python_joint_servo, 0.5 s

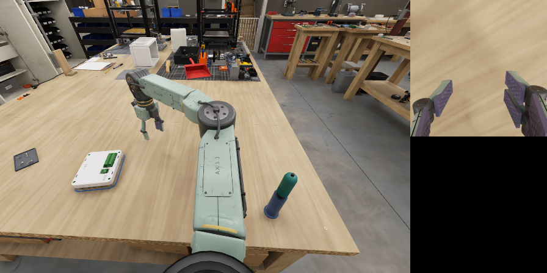R joints 7 100 -92 63 -81 92 -4, 814 269 80, 0 0 -100, 87 -50 0, 69. Torso joints 590. Base. Camera 240 4 567, 75 3 -66, 5 -100 0
arm.servo_j([0.128, 1.737, -1.613, 1.106, -1.407, 1.606, -0.067])
arm.gripper.move(0.069)
torso.move(0.590)
base.move(0.000, 0.000, 0.000)

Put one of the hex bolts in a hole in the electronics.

arm.servo_j([0.126, 1.737, -1.613, 1.105, -1.407, 1.607, -0.067])
base.move(-0.016, 0.071, 0.001)
